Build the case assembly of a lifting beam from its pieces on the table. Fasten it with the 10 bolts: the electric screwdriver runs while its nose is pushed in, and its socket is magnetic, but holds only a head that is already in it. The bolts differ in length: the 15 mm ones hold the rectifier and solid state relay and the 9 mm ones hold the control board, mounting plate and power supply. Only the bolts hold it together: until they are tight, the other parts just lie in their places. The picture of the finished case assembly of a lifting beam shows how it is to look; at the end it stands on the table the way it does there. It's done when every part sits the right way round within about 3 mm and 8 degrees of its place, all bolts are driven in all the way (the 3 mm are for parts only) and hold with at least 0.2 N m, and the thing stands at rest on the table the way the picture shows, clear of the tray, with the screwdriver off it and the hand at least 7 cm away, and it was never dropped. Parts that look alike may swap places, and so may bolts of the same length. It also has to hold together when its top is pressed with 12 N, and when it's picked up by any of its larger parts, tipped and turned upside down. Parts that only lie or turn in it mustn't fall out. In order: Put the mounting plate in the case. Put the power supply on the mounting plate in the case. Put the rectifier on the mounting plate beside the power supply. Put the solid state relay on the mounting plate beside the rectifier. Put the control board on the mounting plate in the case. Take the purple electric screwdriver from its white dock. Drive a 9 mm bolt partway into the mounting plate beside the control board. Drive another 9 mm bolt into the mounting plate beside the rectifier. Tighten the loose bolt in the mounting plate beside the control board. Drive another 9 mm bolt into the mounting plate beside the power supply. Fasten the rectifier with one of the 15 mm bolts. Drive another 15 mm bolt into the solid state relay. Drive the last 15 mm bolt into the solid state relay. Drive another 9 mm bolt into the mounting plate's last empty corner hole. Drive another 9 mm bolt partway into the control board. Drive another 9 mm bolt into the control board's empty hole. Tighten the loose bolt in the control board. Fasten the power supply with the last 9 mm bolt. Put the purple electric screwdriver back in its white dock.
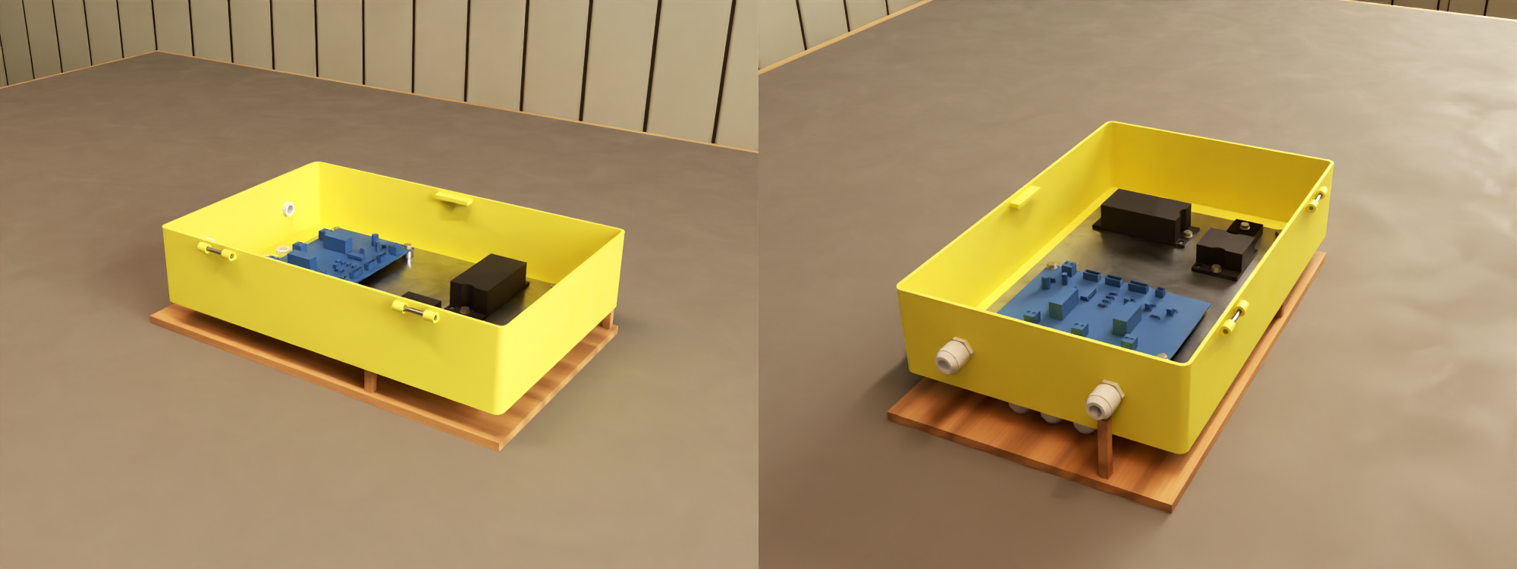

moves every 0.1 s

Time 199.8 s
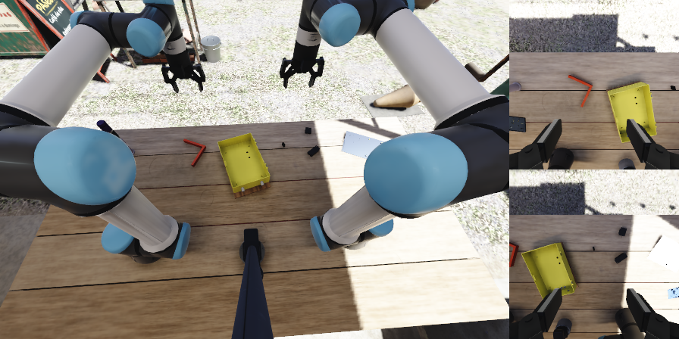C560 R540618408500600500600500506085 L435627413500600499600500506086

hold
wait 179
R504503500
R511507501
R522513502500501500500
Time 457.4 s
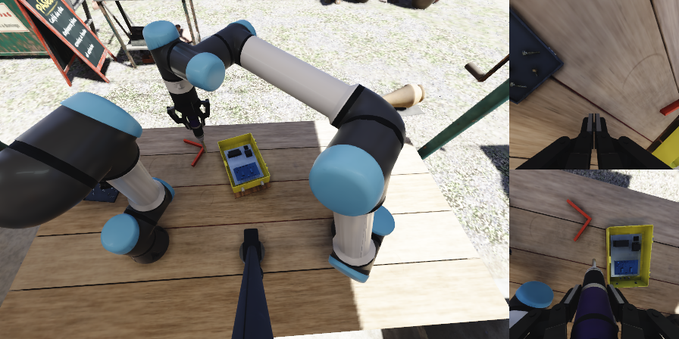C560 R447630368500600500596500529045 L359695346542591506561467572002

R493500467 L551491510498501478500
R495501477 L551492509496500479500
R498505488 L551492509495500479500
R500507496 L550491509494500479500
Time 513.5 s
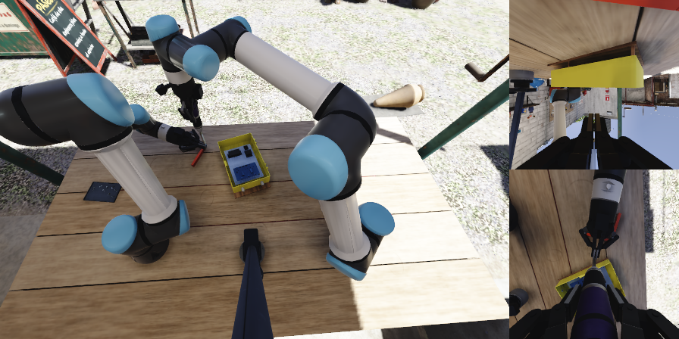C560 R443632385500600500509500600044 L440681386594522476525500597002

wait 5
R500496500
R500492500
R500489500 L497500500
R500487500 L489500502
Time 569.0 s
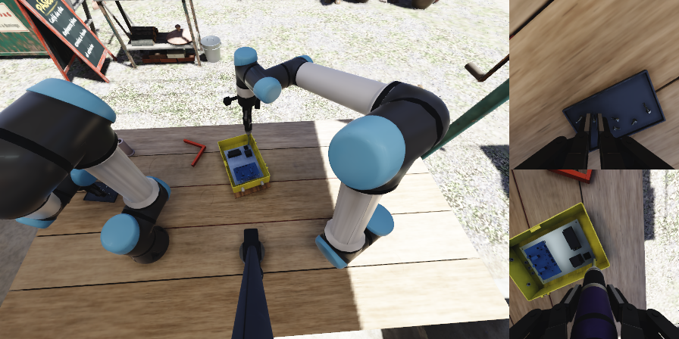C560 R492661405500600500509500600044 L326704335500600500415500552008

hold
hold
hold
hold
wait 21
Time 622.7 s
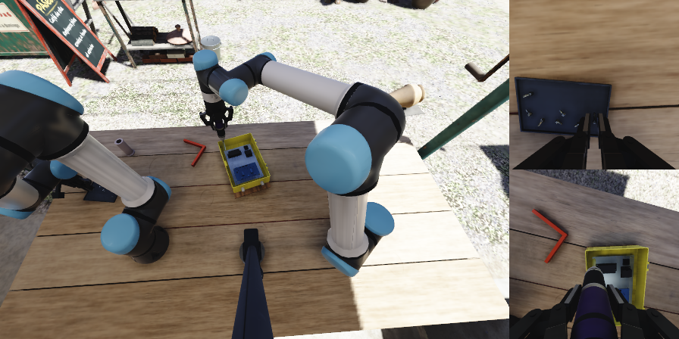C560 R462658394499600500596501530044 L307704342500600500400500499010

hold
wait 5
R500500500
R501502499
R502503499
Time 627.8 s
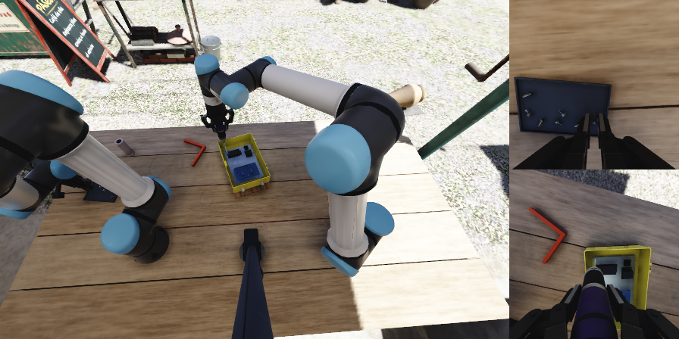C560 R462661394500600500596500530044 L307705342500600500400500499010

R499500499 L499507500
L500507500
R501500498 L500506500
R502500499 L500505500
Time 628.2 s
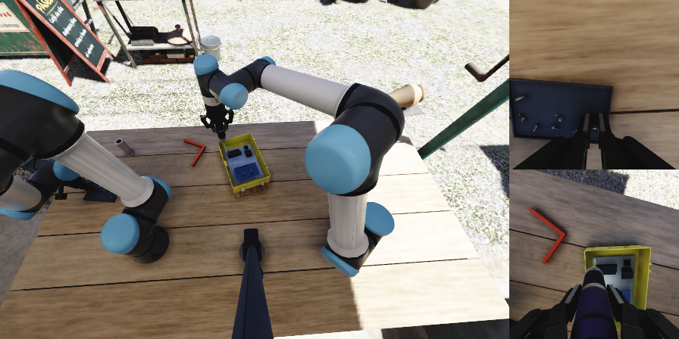C560 R462661394500600500595500530044 L306708342501600500400501499010

R502500500 L500503500
R502500501 L500503500
R501500501
R500500502
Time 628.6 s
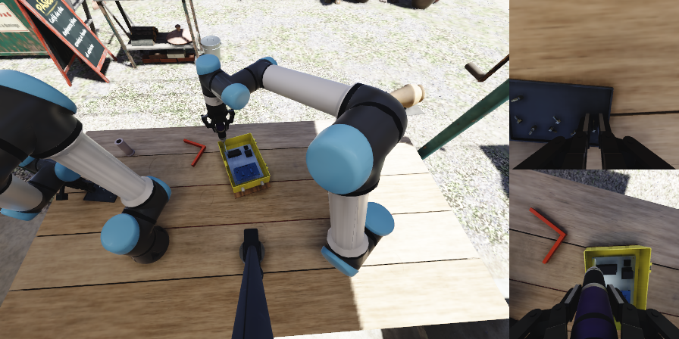C560 R462661394499600500596501530044 L306709342500600500400500499010

R499500501
R498501501 L500501500
R498500500
R499500499
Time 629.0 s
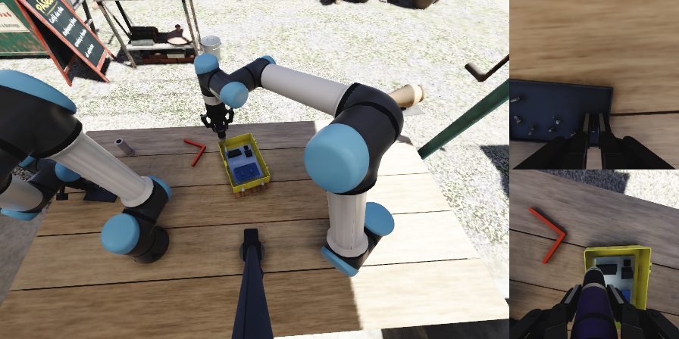C560 R462661395500600499596500530044 L306709342500600500400500499010

hold
R501500499
R501500500500500500500
hold
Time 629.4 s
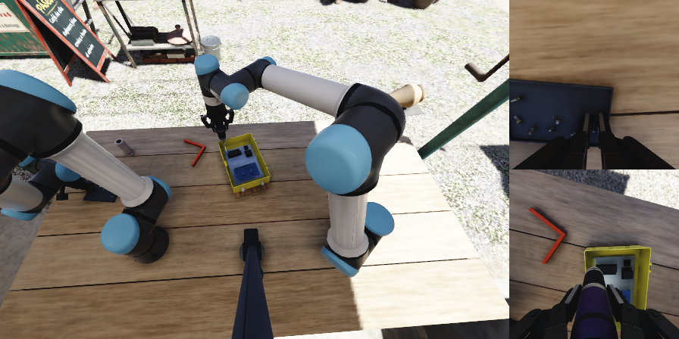C560 R462661394499600500595501530044 L306709342500600500400500499010

hold
hold
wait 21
R500501500 L500500500500500500495
R500503500 L500500500498500500495
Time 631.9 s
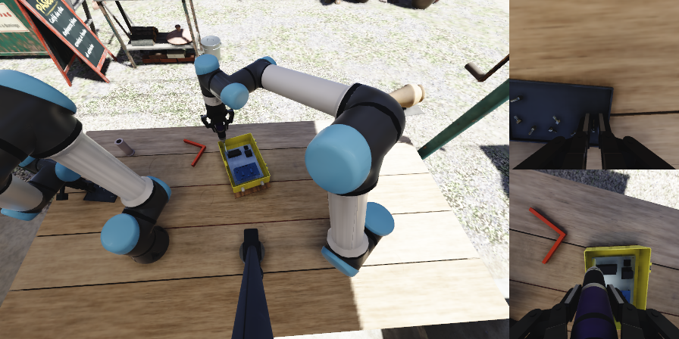C560 R462661394499600500595501530044 L306709342500600500400500499009

R500505500 L500500500498500500491
R500506500
R500505500
hold
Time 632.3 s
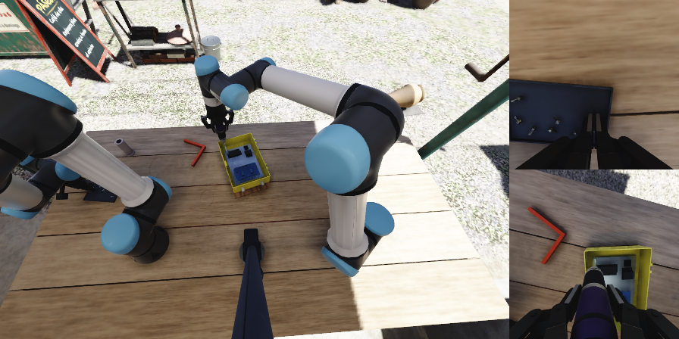C560 R462662394500600500595500530044 L306709342500600498400500499002

R500504500 L500499500
L500496500
R501505500 L500493500
L500492500
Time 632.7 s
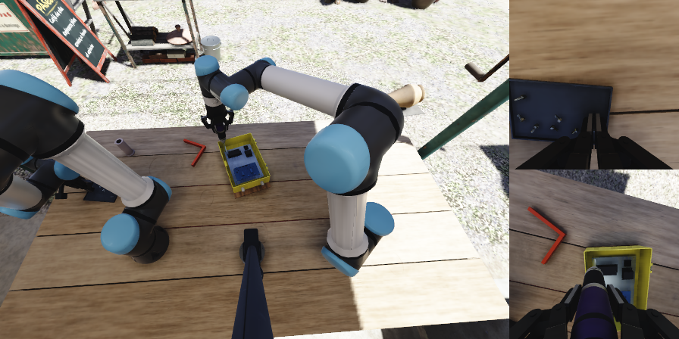C560 R462663394500600500595500530044 L306707342500600498400500499002

L500494500
L500497500
hold
hold
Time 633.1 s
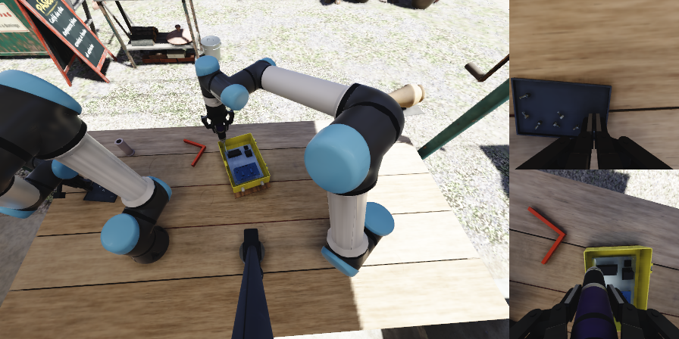C560 R462663394499600500595501530044 L306706342500600498400500499002

hold
R501505499
hold
R500504500
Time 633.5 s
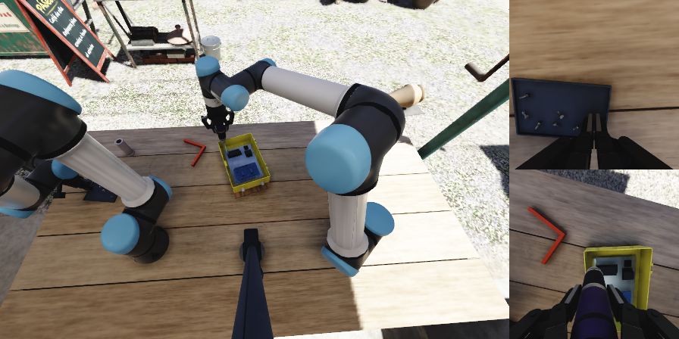C560 R462663394499600500595501530044 L306706342500600498400500499002

hold
R500505500
hold
hold
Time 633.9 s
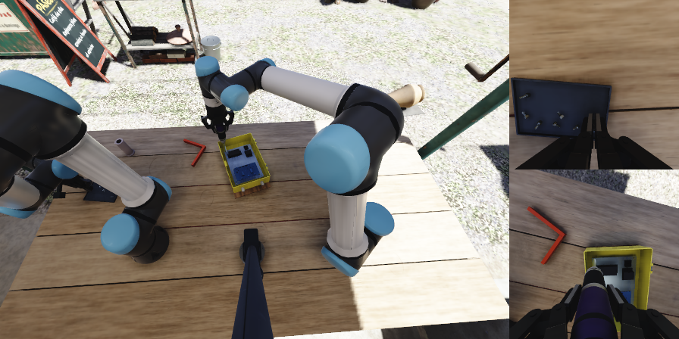C560 R462663394500600500595500530044 L306706342500600498400500499002

hold
hold
hold
hold
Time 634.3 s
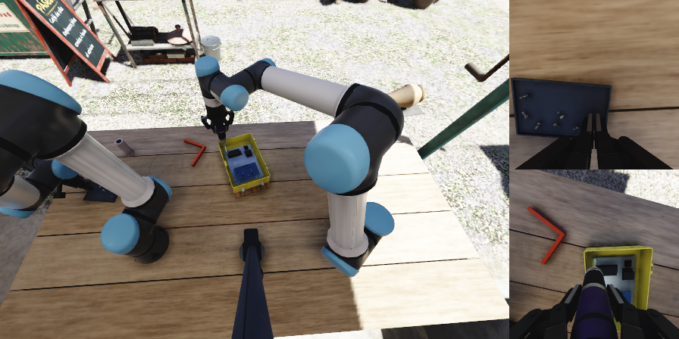C560 R462663394500600500595500530044 L306706342500600498400500499002

hold
hold
hold
hold
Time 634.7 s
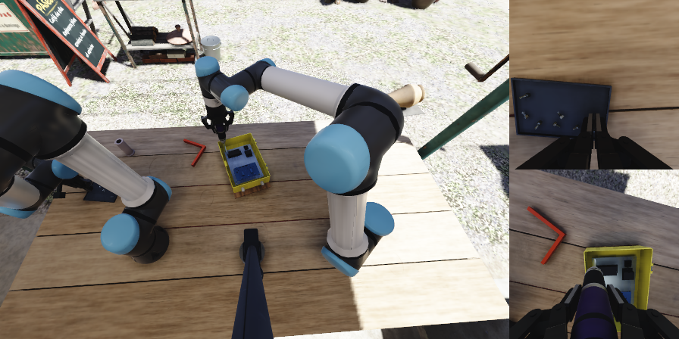C560 R462663394500600500595500530044 L306706342500600498400500499002

R500505500
hold
hold
hold
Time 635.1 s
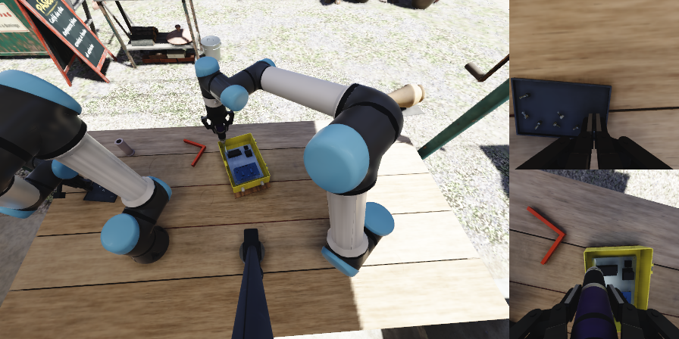C560 R462663394500600500595500530044 L306706342500600498400500499002

hold
hold
hold
hold
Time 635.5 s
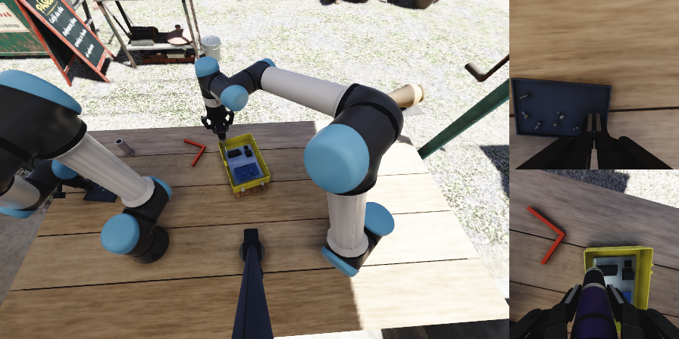C560 R462663394500600500595500530044 L306706342500600498400500499002

hold
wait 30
R501500500 L500497500
R501492500 L501493500
R500483500 L507490502
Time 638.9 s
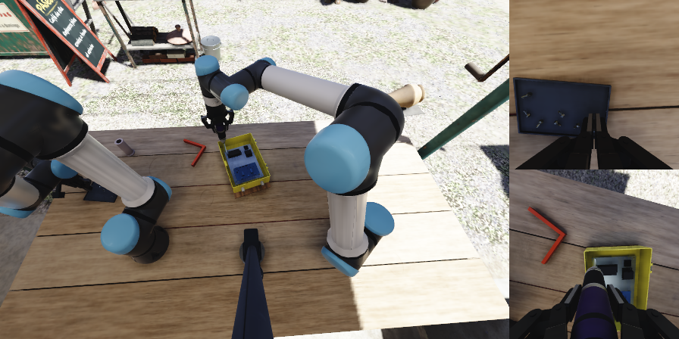C560 R462662394499600500595501530044 L306704342500600498400500499002

R500475500 L515491505500501499500
R496468499 L525493509500505497500
R491465496 L536493513501510493500
R484462492 L543492515502515489500
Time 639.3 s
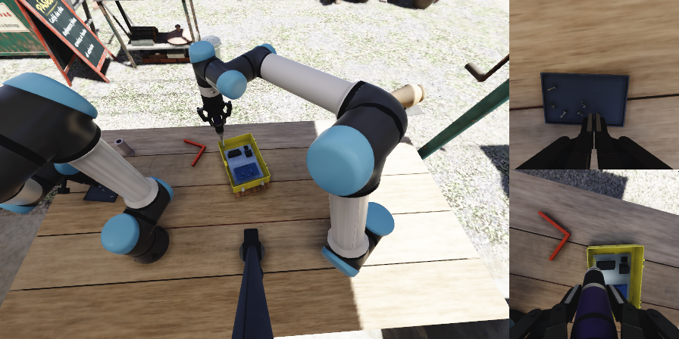C560 R460650393500600500595500530044 L317701346505600499400505507002

R476462488 L547492516504522485500
R471465485 L550493516505526482500
R470470485 L550493516506527480500
R474477487 L549492516506527479500
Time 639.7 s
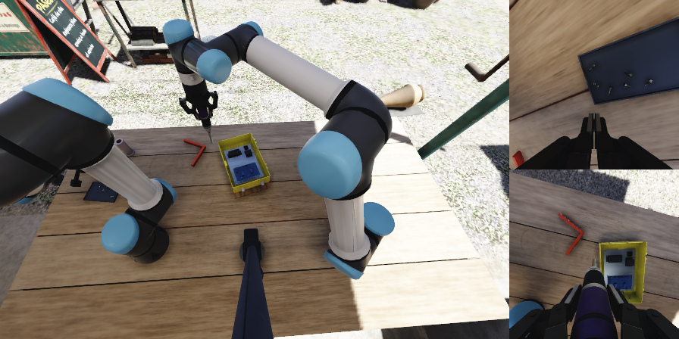C560 R449635388500600500596500530044 L338697353527596500413525542002

R481486491 L550492515506526478500
R489495495 L550492515506525479500
R495502498 L550493515506524479500
R499505499 L549493516506522478500
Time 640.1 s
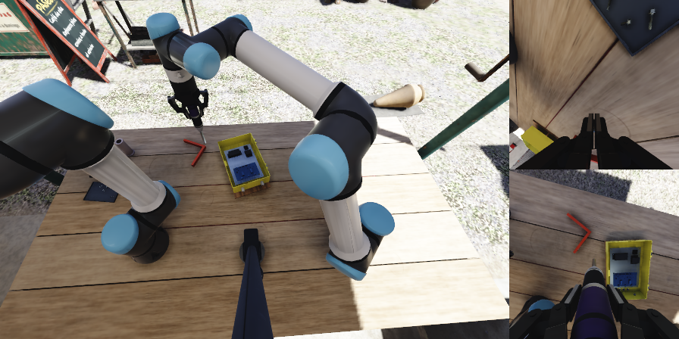C560 R443632385500600500595500530044 L360694360553584492445542572002

L549493516507521478500
R500499500 L548493516506520478500
L549493515506518478500
L550492515506517478500
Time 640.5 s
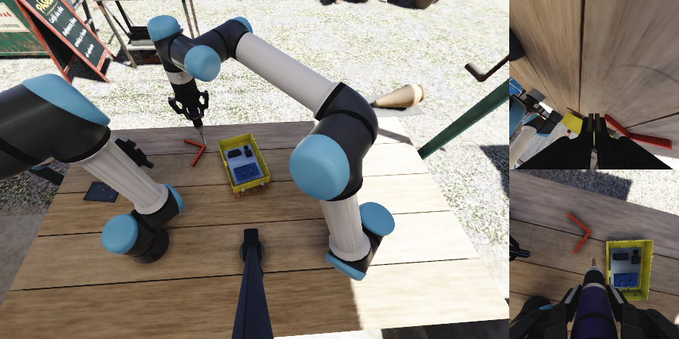C560 R443633385500600500595500530044 L381691366572566479483546587002

L549492515505516479500
R500499500 L547492515504514479500
L548492515504512479500
L548492515504511479500
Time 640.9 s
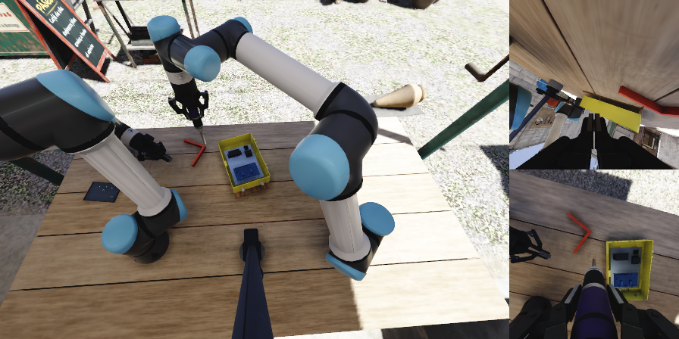C560 R443633385500600500595500530044 L402687373583545466516539591002

L548493515503510479500
L547493515502508481500
L548493516501506483500
L546493516501504486500
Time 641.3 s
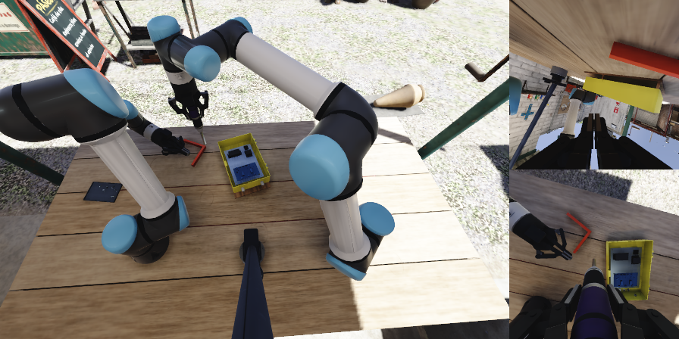C560 R443633385500600500595500530044 L423684379586524455538529588002

L544494515500503489500
L536495512500501493500
L525497508
L514498506
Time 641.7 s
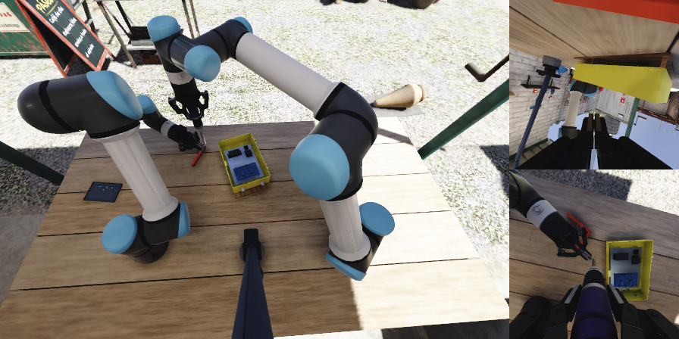C560 R443633385500600500595500530044 L439681384587515453543524587002

L506499503
hold
hold
hold
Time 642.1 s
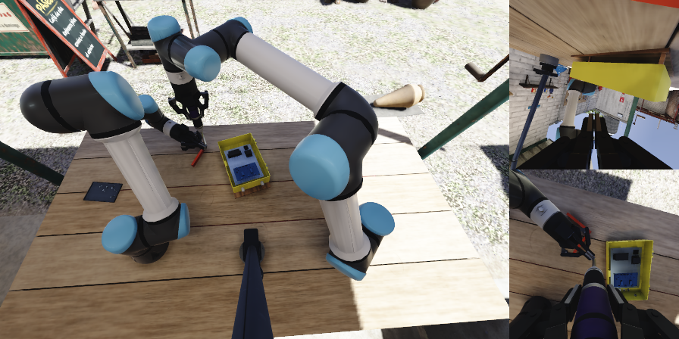C560 R443633385500600500595500530044 L440681385587515453543524587002

hold
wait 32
R499501499
R499502499
R499503499
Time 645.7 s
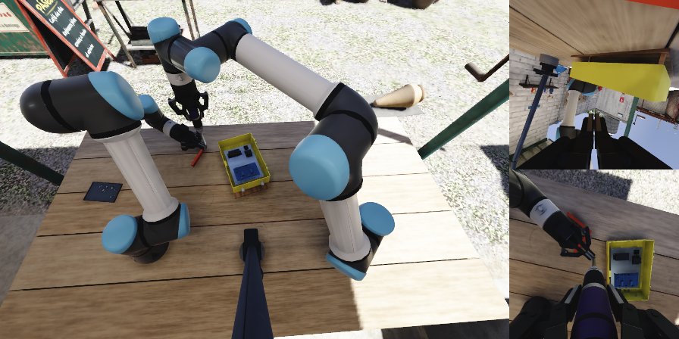C560 R443634385500600500595500530044 L440681385587515453543524587002

R500502500
R500502500
R501501500
R500501500
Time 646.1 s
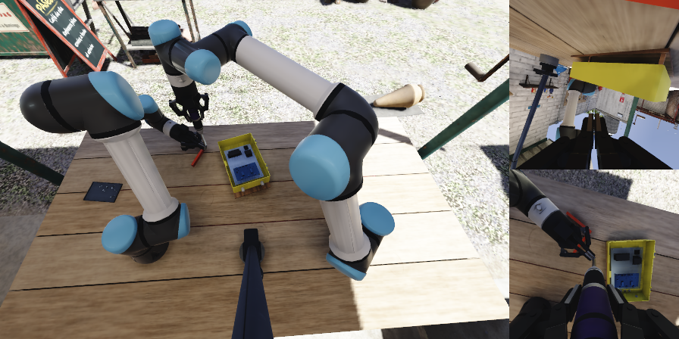C560 R443635384500600500595500530044 L440681385587515453543524587002

R500501500
R500501500
R500501500
L500499500
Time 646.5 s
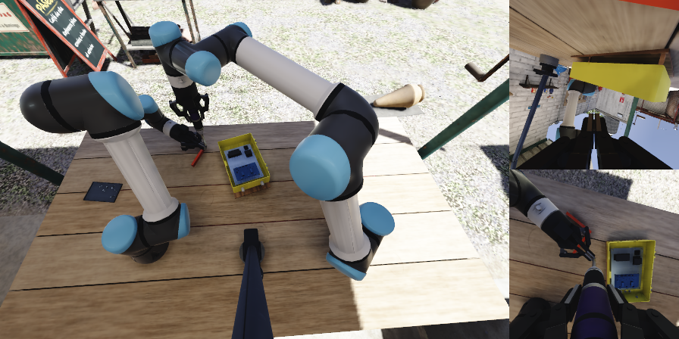C560 R443636385500600500596500530044 L440681385587515453543524587002

R500498500 L500499500
hold
hold
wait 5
R499500499
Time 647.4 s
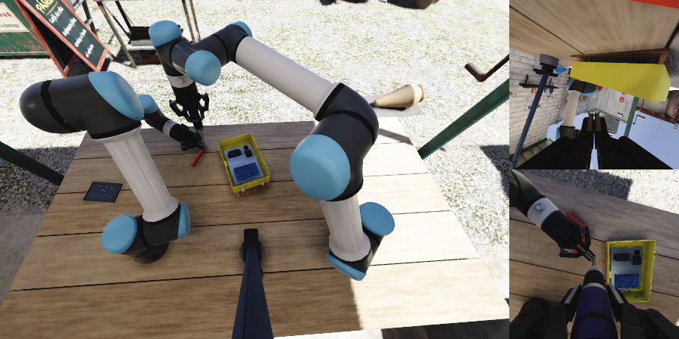C560 R443635385500600500595500530044 L440681385587515453543524587002

R499501499
hold
R500501500
R501501501
R501501502
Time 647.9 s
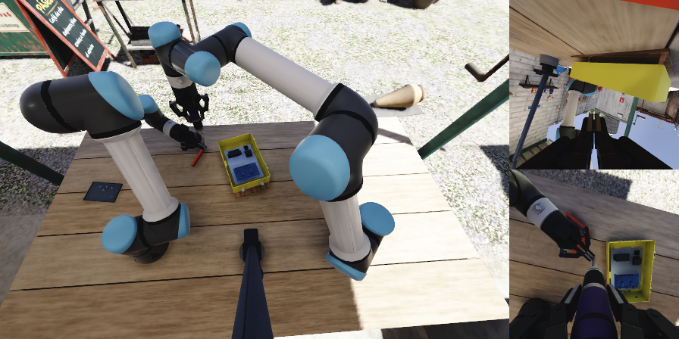C560 R443636385500600500595500530044 L440681385587515453543524587002

R501500502
R500500502
hold
hold
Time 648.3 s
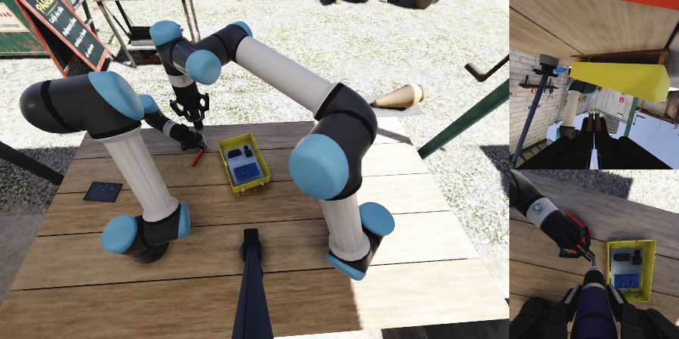C560 R443636385500600499595500530044 L440681385587515453543524587002

L500500501505500498500
R500500499 L501500502511500495500
L501499502514500493500
R499499499 L501499501514500493500
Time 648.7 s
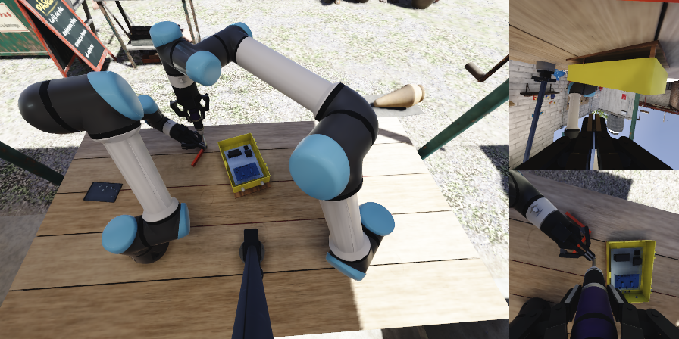C560 R443636385500600500595500530044 L440681386588516455544509589002

L501500501509500496500
hold
L500499500
hold
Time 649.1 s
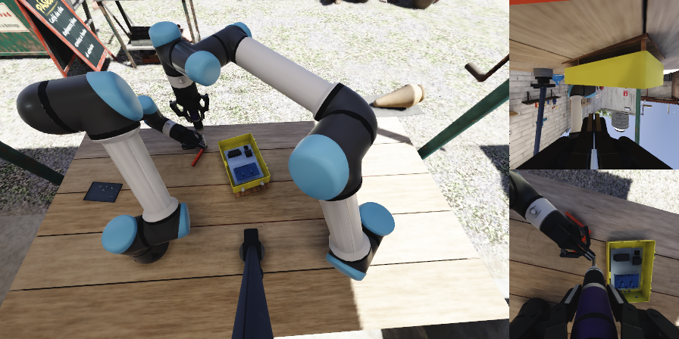C560 R443636385500600500595500530044 L441681386589516456544500590002

hold
L500500500
hold
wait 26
R500499500500498500500
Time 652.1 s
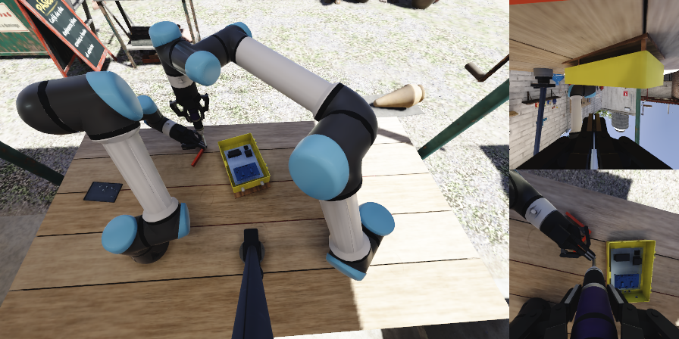C560 R443636385500600500595500530044 L440681386589516456544500590002

R500499500500492500500
R499500499500485501500
R499500499500482501500
R499499500500481500500
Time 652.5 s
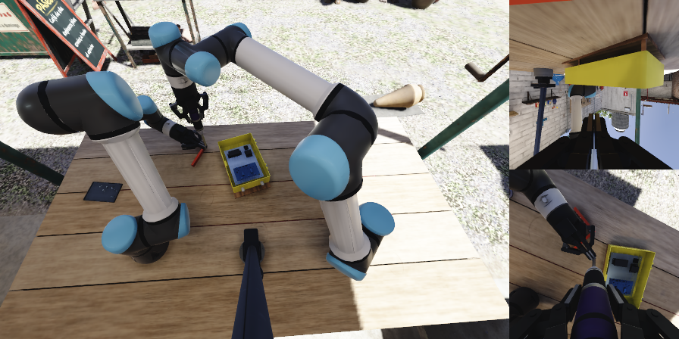C560 R443636385500600500586500550044 L440681386589516456544500590002

R500499500499481500500
R500500500499481501500
R500500499500481501500
R500499500500481500500
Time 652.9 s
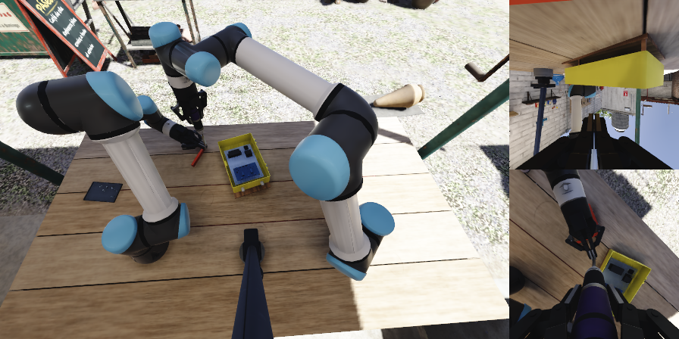C560 R443636385500600500568500573044 L440681386589516456544500590002

R500499500499481500500
R500500500499482500500
R500500499500482500500
R500500499500482500500
